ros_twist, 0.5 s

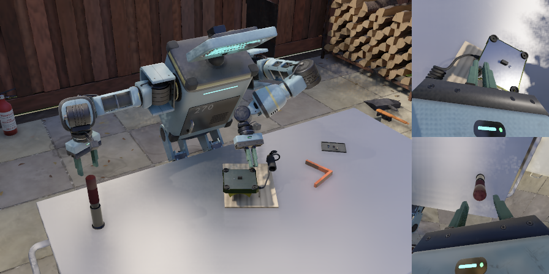R 381 -652 265, 0 1 -100, 42 -91 -1, 56. L 481 -26 132, 69 -18 -70, -23 -97 2, 11. Base. Camera 1717 -903 1170, -75 40 -52, 48 88 0

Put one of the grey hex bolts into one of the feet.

right_twist: {linear: {x: 0.000, y: 0.000, z: 0.000}, angular: {x: 0.00, y: 0.00, z: 0.00}}
right_gripper: {position: 0.056}
left_twist: {linear: {x: -0.002, y: 0.000, z: -0.012}, angular: {x: 0.00, y: 0.00, z: 0.00}}
left_gripper: {position: 0.000}
cmd_vel: {linear: {x: 0.000, y: 0.000}, angular: {z: 0.000}}
